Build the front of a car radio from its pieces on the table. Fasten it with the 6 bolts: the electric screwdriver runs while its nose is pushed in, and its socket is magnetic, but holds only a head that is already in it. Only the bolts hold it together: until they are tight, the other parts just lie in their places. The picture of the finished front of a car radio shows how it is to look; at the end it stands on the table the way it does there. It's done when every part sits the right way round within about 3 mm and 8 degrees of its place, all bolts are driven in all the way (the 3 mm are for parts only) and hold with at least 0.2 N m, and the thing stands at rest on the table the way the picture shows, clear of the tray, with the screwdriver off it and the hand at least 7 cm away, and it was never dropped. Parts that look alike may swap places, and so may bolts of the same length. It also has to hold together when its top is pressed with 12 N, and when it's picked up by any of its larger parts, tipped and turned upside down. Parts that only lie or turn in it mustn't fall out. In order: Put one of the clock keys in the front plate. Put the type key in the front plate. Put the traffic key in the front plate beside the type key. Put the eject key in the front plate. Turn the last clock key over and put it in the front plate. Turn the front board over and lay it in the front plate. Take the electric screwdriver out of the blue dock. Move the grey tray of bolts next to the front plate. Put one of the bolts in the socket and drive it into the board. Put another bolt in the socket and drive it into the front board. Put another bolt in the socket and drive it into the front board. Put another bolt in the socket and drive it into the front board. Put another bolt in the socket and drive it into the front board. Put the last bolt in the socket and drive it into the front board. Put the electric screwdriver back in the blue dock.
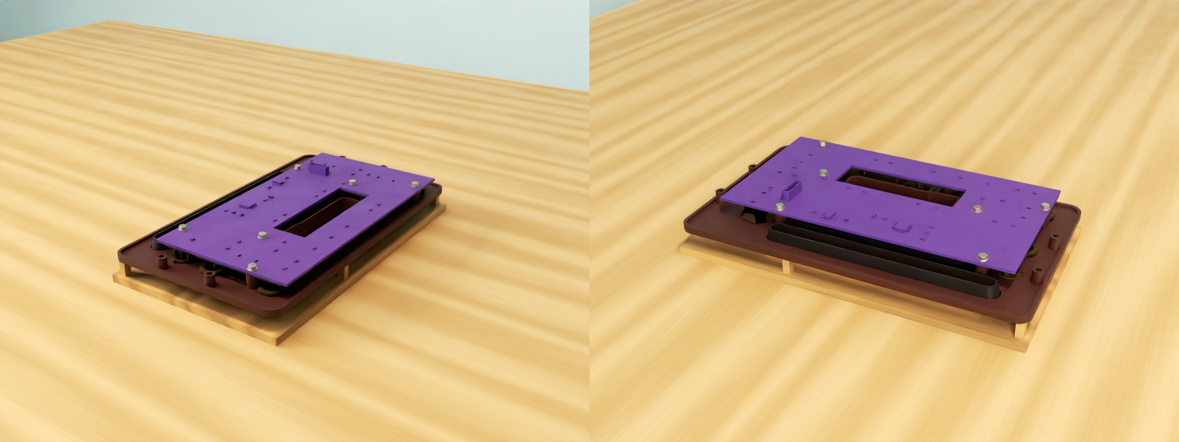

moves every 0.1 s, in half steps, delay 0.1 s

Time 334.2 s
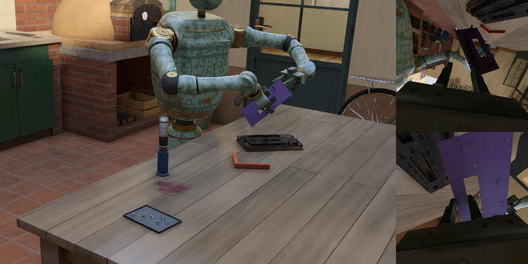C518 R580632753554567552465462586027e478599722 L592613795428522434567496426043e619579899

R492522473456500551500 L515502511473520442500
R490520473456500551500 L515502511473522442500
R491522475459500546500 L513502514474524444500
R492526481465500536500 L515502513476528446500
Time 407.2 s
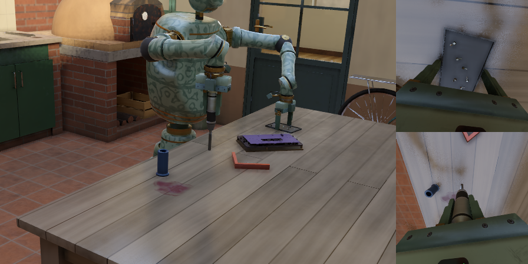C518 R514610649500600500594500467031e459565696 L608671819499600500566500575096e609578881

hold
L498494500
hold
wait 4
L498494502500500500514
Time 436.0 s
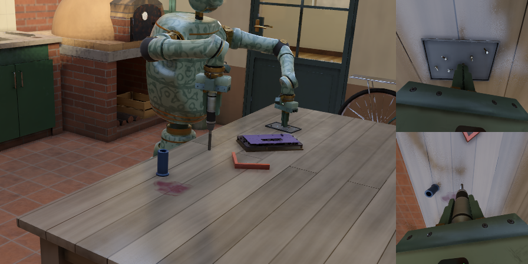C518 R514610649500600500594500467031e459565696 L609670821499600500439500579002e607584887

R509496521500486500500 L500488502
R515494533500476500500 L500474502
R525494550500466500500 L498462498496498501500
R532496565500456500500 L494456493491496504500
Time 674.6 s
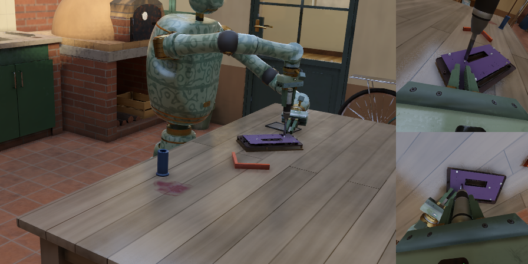C518 R597626751500600499416500446031e529560728 L603657759463540416408500540012e594619869

R501502504
R498500502
R497500503
R496498501
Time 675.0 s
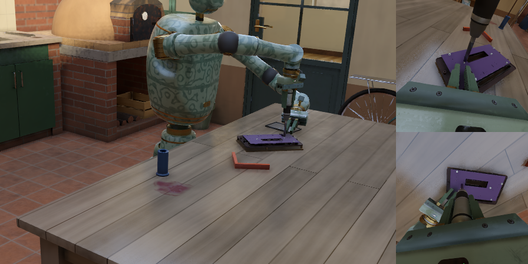C518 R597627751500600499416500446031e529560729 L603657759463540416408500540012e594619869

R496498499
R498496498
R500498498
R502498500
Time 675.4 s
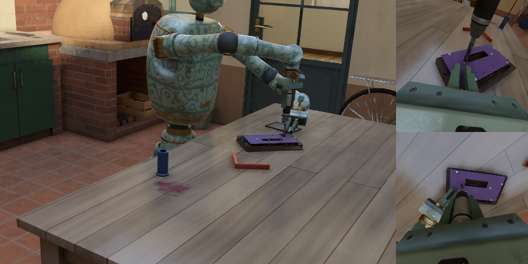C518 R597628751501600500416500446031e529561728 L603657759463540416408500540012e594619869

R504498501
hold
R501496504498500498500
hold
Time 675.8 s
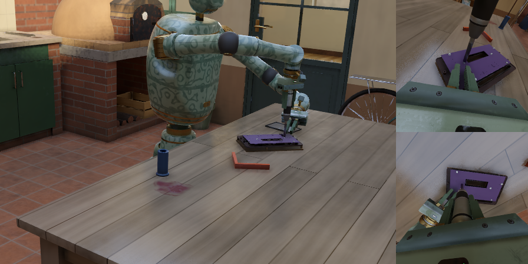C518 R597628751500600500416499446031e530561729 L603657759463540416408500540012e594619869

R498496502
hold
R498498498
R498500498
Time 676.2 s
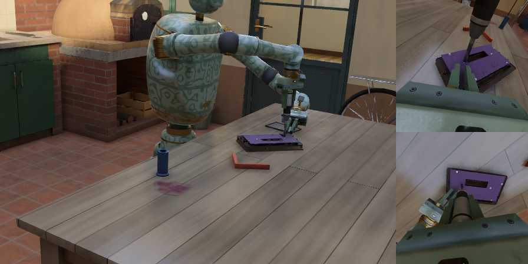C518 R597628751500600499416499446031e530561729 L603657759463540416408500540012e594619869

R498502498
hold
hold
hold
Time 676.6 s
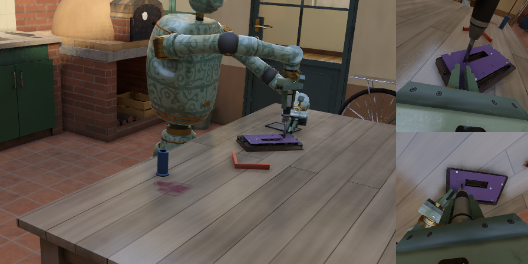C518 R597628751500600499416500446031e529561729 L603657759463540416408500540012e594619869

hold
hold
hold
R498502500
R498508500
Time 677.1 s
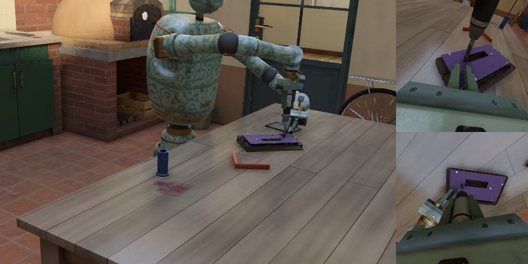C518 R597629751500600499416500446031e529561729 L603657759463540416408500540012e594619869

R500512500
R500512500
hold
R498510500
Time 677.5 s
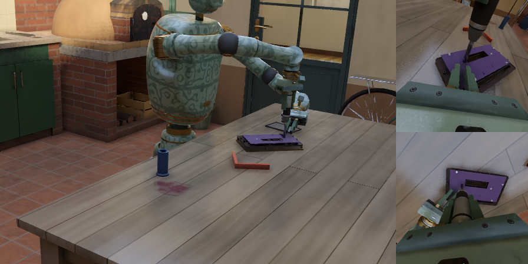C518 R597629751500600499416500447031e530562729 L603657759463540416408500540012e594619869

hold
hold
hold
R500510500
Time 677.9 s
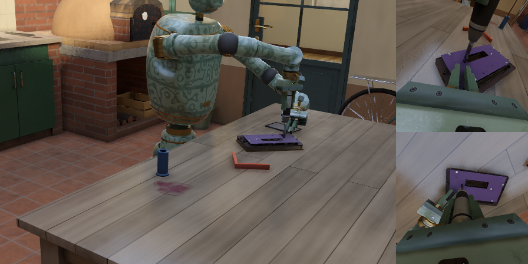C518 R597630751500600499416500446031e530562729 L603657759463540416408500540012e594619869

hold
hold
hold
hold
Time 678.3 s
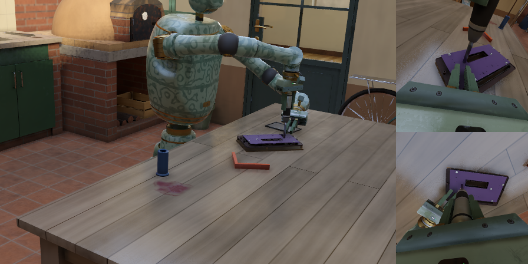C518 R597630751500600499416500446031e530562729 L603657759463540416408500540012e594619869

hold
R500510500
hold
hold
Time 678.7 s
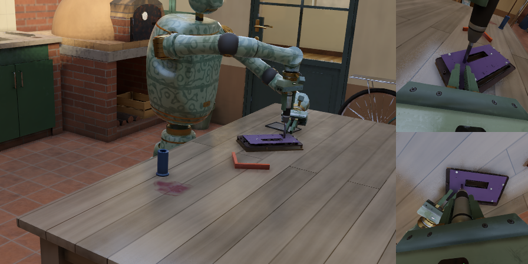C518 R597630751500600499416500447031e530562729 L603657759463540416408500540012e594619869

hold
R498510500
hold
L500500500
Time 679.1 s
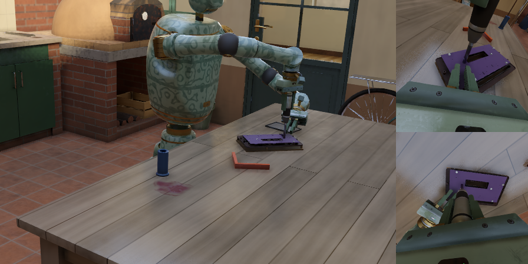C518 R597630751500600499416500446031e530562729 L603657759463540416408500540012e594619869

hold
hold
R500510500
hold
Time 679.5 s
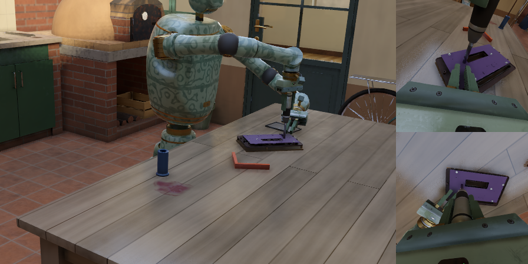C518 R597630751500600499416500446031e530562729 L603657759463540416408500540012e594619869

hold
hold
R498510500
hold
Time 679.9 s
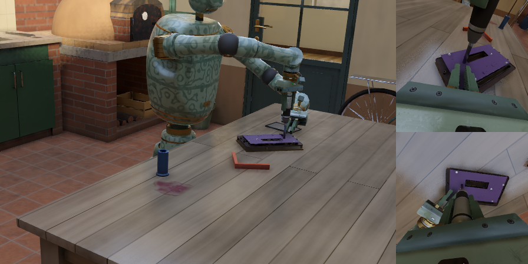C518 R597630751500600499416500446031e530562729 L603657759463540416408500540012e594619869

hold
R500510500
hold
hold
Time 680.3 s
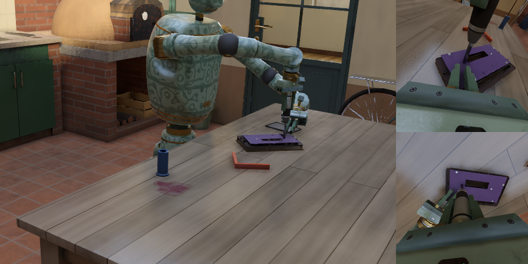C518 R597631751500600499416500446031e530562729 L603657759463540416408500540012e594619869

hold
hold
Re500496502
hold
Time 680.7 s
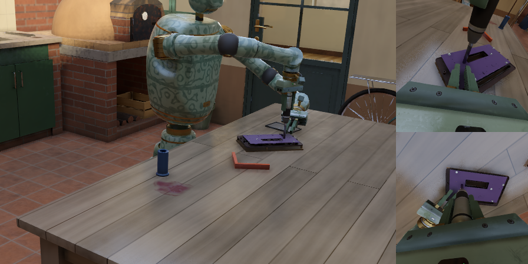C518 R597631751500600499416500447031e530562729 L602657759463540416408500540012e594619869

hold
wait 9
L500502500
L500504500
L500508500
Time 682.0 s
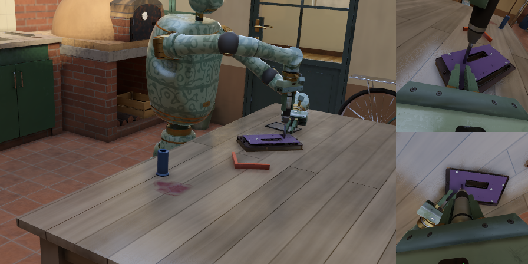C518 R597631751500600499416500446031e530561729 L603657759463540416408500540012e594619869

R500508500 L498510500
R500504500 L498510500
R500498500 L498510502
R498492500 L498506502
